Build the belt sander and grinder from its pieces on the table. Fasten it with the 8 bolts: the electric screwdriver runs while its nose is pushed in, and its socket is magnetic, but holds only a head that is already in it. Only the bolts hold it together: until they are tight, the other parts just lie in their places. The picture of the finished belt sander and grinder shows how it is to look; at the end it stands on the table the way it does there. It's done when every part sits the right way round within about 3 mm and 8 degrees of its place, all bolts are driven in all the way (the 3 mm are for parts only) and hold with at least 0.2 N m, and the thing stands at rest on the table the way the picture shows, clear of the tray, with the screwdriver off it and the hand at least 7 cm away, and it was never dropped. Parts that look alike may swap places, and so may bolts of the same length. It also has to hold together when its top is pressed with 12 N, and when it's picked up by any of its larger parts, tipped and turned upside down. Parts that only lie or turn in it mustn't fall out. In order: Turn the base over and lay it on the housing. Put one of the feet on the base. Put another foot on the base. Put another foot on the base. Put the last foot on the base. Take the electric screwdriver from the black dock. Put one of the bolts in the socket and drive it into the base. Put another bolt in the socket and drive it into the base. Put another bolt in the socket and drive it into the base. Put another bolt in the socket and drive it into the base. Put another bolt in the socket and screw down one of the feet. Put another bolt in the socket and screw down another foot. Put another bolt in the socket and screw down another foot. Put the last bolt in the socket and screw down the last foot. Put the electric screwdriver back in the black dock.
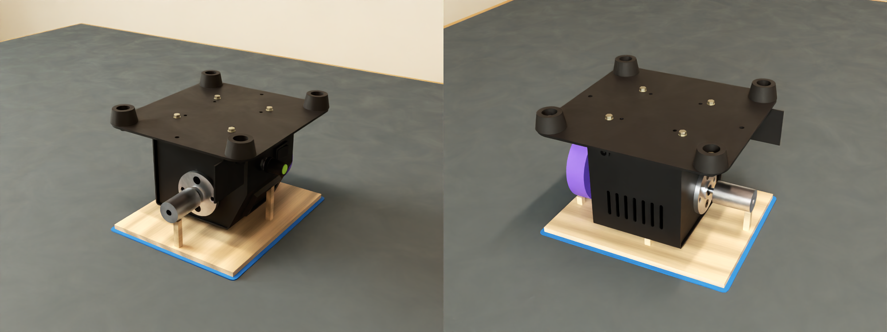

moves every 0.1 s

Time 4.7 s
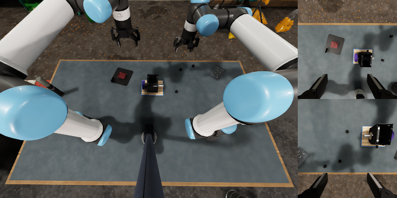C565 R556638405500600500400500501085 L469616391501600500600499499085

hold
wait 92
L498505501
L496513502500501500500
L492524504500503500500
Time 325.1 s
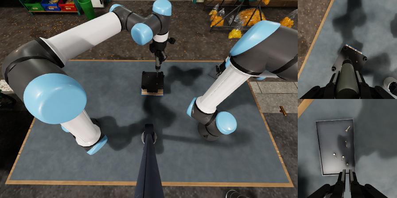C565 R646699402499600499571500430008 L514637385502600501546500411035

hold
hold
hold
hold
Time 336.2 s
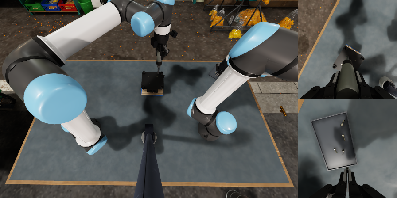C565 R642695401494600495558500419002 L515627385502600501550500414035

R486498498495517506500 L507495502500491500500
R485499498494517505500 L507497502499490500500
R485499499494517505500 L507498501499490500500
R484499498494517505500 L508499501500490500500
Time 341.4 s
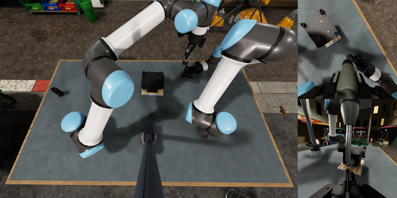C565 R562681389408510463463499593002 L559630388500600500556500583035

L502504501500498500500
R500500500 L502502500
L501500500500499500500
L500499500
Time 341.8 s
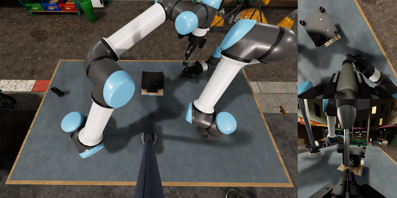C565 R562681389407509464464500593002 L560632388500600500554500584035

hold
hold
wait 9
L499501500
L498504500
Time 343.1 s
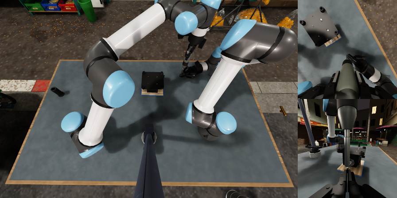C565 R562681389407509464464500593002 L560632388500600500554500584035

L498505500
L500503500
L500501499
L500501498
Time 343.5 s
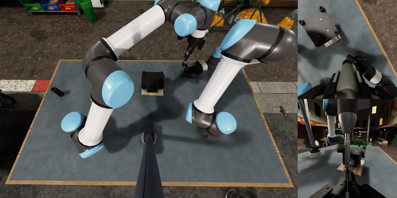C565 R562681389407509464464500593002 L559634388499600500554500584035

L501501498
L503501500
L502500501
L501500502
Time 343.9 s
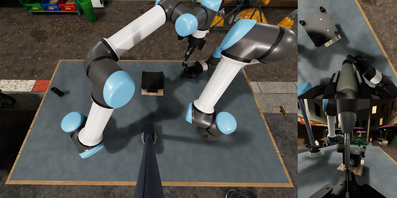C565 R562681389407509464464500593002 L560634388499600500554501584035

L499500503
L498500502
L497500500
L498501498
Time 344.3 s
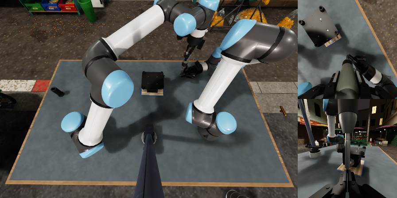C565 R562681389407509464464500593002 L559634388500600500554500584035

R500499500 L499501497
L501500497
R500499500500500501500 L502500498
L503501500
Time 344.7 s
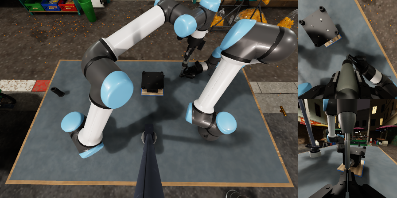C565 R562681389407509464463500593002 L559634388499600501554500584035

L502500501
L500500502
hold
L500500500500501499500
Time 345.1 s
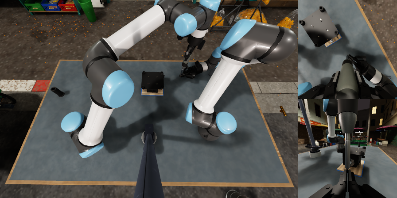C565 R562681389407509464464500593002 L559634388499600500554500584035

R500499500 L501500499500514499500
L501500499500532499500
L501500499500543499500
L501500499500546499500
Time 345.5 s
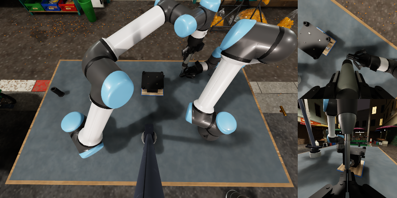C565 R562681389407509464463500593002 L560634388499600501587500549035

L500500499500546499500
L500499499499546499500
L500499500499547500500
L501499500499546499500
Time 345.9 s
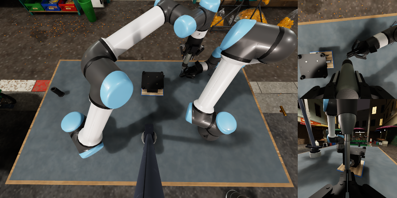C565 R562681389407509464463500593002 L559634388500600501598500481035

L500499500499546499500
L500499500500547499500
L500499500500546499500
L499499501499545499500
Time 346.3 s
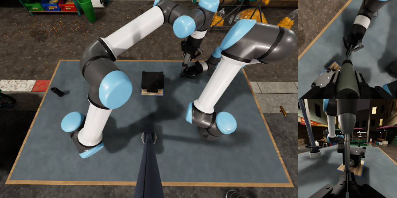C565 R562681389407508464464500593002 L559634388501600501563500423035

L499499501499532499500
L499498500500514499500
L500498500500503500500
hold
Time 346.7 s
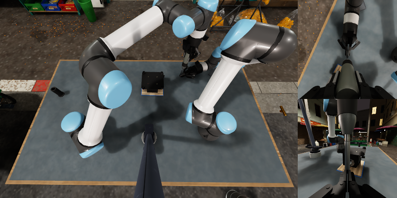C565 R562681389407508464464500593002 L559634388501600501546500411035

hold
hold
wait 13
R500501500500500500514 L501499500
R500501500500500500503
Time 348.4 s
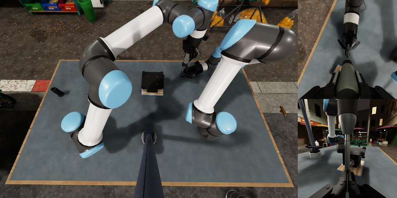C565 R562681389407508464464500593010 L559634388502600501546500411035

R503500501
R510498504
R517498507503499500500 L497498499
R522499508508498499500 L493496498
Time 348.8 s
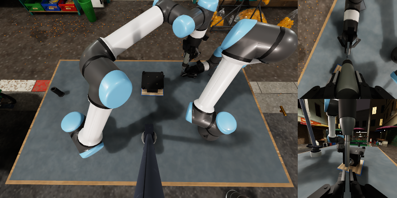C565 R566681391407509463463498593008 L559634388502600500546500411035

R522501507513497499500 L489494498
R518503506516496499500 L485494496
R514504503517496499500 L480494494
R514504503518496499500 L476493492
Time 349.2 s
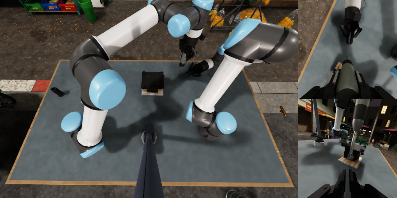C565 R573682393409517462459482589008 L554633386502600501546500411035

R514504503518496499500 L473493491
R514503503518495499500 L470493491
R514503503518495499500 L467494491
R514503504517495499500 L467494491
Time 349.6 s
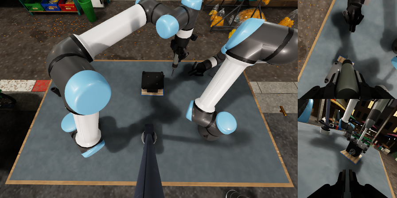C565 R580683394412530463453456577008 L540630382502600501546500411035

R514503503517494498500 L468494490
R514503503518494498500 L468494490
R514504503517494499500 L468495490
R514503503517493499500 L466496489
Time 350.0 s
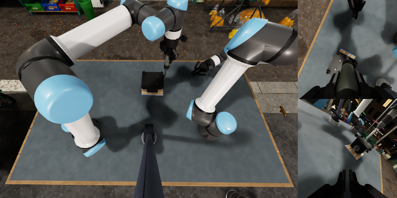C565 R587685396416540464446439558008 L525628378502600501546500411035

R513502503517492498500 L466496490
R513502503516492498500 L467496490
R513503503516492498500 L469497490
R513503502516491498500 L471496491
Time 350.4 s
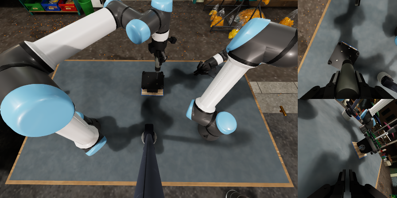C565 R593686397421551466439429535008 L511628374502600501546500411035

R513503502516491498500 L471496491
R514504503515491497500 L472498492
R514504503515490497500 L477501493
R514504502515489498500 L485504495
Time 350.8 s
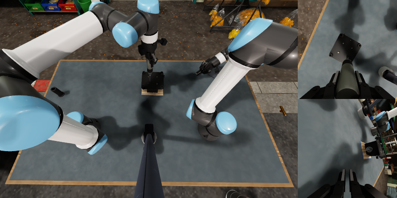C565 R599688398427561468434425509008 L499627370502600501546500411035

R514504502515489498500 L491506498
R515503503515489497500 L495507499
R514503503514489497500 L498506499
R514502502513488497500 L499506500
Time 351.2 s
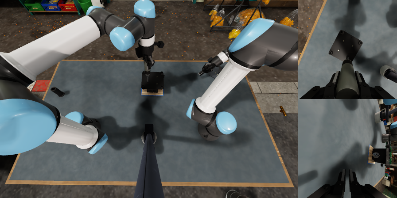C565 R604689399433569471433428484008 L497630369502600501546500411035

R514503502513488497500 L499505500
R514503504513488497500
R514503504513487497500
R514502503513487496500
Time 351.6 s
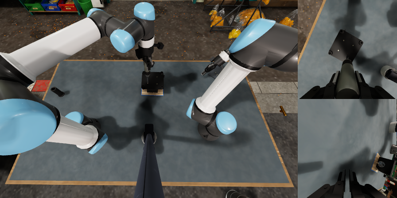C565 R611691401442577474436437455008 L497632369502600501546500411035

R514503503512487496500
R514504503512486497500
R514506503511486496500
R514505503511486496500
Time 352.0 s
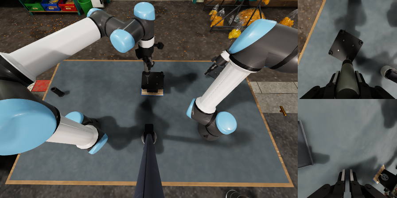C565 R617692402451584478445451433008 L497632369502600501546500411035

R514503502511486496500
R514502503510485496500
R514502503510485495500
R513503503509485495500
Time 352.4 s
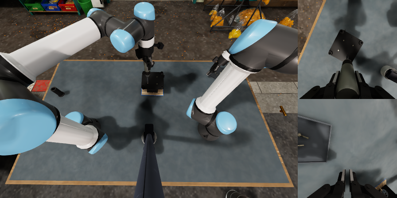C565 R624694403461590482460465415008 L497632369502600501546500411035

R514503503509485495500
R514503503509485495500
R515502503508485495500
R514502504507484495500
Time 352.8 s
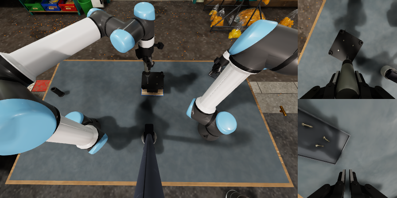C565 R630695405471595486479479404008 L497632369502600501546500411035

R514503503507484495500
R514503503507484494500
R515503503507484494500
R514503504506483494500
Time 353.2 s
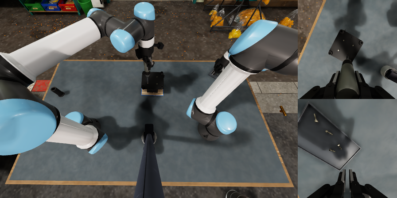C565 R636696406481598490502490401008 L497632369502600501546500411035

R515504504506483494500
R515503504506484494500
R515503503505484493500
R514502503505483493500
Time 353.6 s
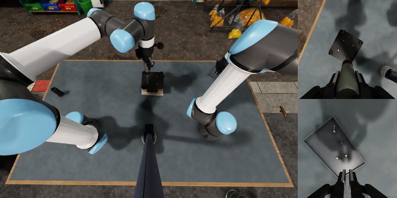C565 R643697408492600494526497404008 L497632369502600501546500411035

R512502502505485494500
R510502502504488495500
R507502502503491497500
hold
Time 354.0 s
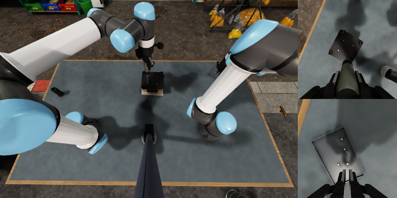C565 R647698409499600500544500410008 L497632369502600501546500411035

R500500500500499499500
hold
hold
hold
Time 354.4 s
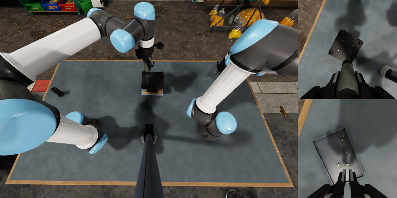C565 R647698409500600500545500411008 L497632369502600501546500411035

hold
hold
hold
hold
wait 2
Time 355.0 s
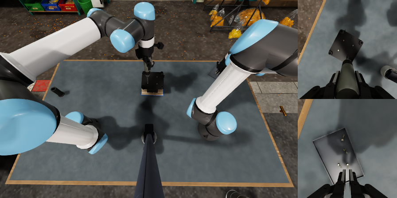C565 R647698409500600500545500411008 L497632369502600501546500411035

hold
hold
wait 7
L501501500
L502503501
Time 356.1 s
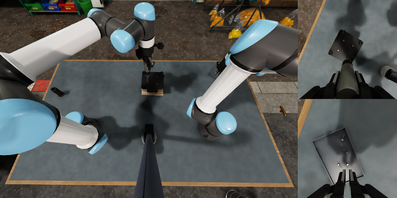C565 R647698409500600500545500411008 L497633369502600501546500411035

L502503501
L501501500
L500500499
L500501499
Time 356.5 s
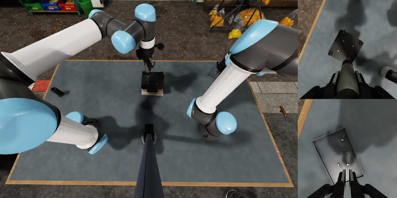C565 R647698409500600500545500411008 L497633370502600501546500411035

hold
L500501500
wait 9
L500499500
L500497500
hold
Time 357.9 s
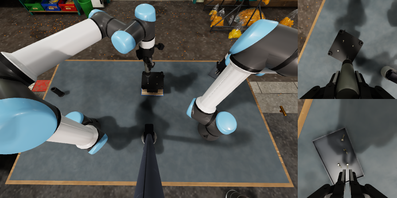C565 R647698409500600500545500411008 L497633369502600501546500411035

L499497500
L499499500
L500501500
hold
